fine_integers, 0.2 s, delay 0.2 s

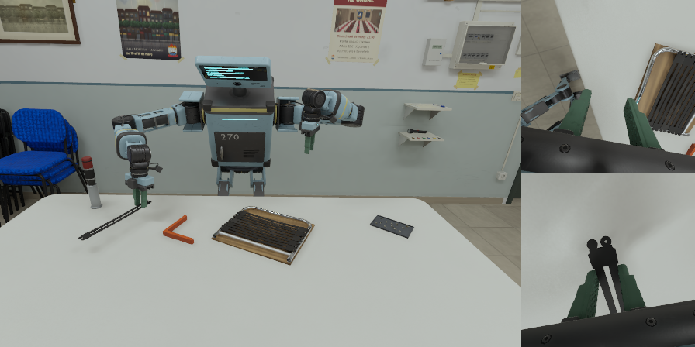R 551 -382 70, 8 -7 -99, 47 88 -2, 27. L 440 302 275, 0 0 -100, 89 -45 0, 44. Base. Camera 1630 64 654, -92 3 -38, 2 100 2
55065,-38201,7017,7423,29545,-674,2657,44038,30183,27469,26778,16397,-33,4358,0,0,0

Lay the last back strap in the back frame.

54186,-29014,7050,2203,30334,-451,1699,44035,30182,27487,26775,16395,-32,4358,-3,-1,0
